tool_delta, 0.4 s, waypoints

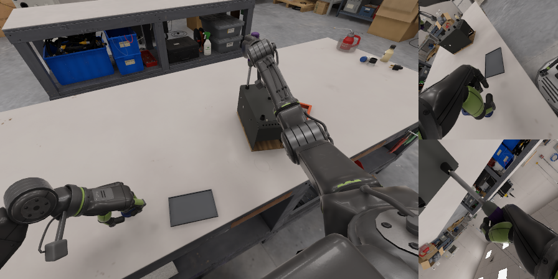R 208 303 791, 66 10 74, -74 26 63, 0, tips 35 64 103, 20 39 66, 6 37 67, -9 32 64, -23 35 63. L -213 515 210, 3 100 2, -85 4 -53, 6, tips 17 -32 106, 18 -62 108, 6 -44 74, -10 -40 66, -21 -39 60. Base. Head -26 46. Camera 606, 0 72 69, 100 0 0

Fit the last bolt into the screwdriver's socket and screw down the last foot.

R501499498500500500500t499501500i501508491m499509490r498510488l501504482 L500500500500500500500t500501500i500500500m500500500r500500500l500500500 B500500500 E501500
